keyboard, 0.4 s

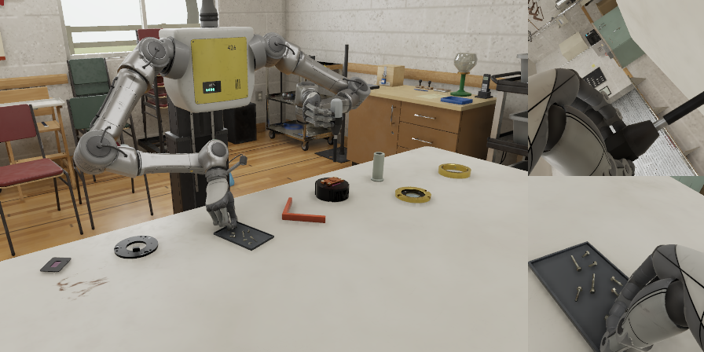R -101 578 1134, 33 94 -7, -21 0 -98, 0, tips 19 45 122, 20 57 123, 7 47 72, -11 45 65. L 207 295 1280, 70 11 -71, 72 -5 70, 27, tips 15 -27 134, 25 -71 135, 6 -71 135, -10 -70 132. Base. Camera 583, -1 35 94, 100 2 0

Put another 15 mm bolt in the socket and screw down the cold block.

R> w1 L> w1 x15
